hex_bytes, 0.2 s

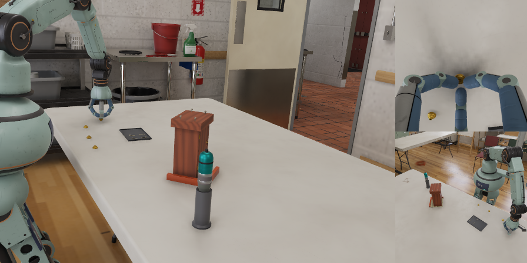R -413 477 1680, 0 100 0, 97 0 -26, 10, tips 0 -14 133, 12 6 133, -11 6 132. Base. Camera 494, 2 29 96, 100 -6 0

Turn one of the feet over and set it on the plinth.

7F77E87CF800800800DDD8007EB8008148128007E9810800800800800
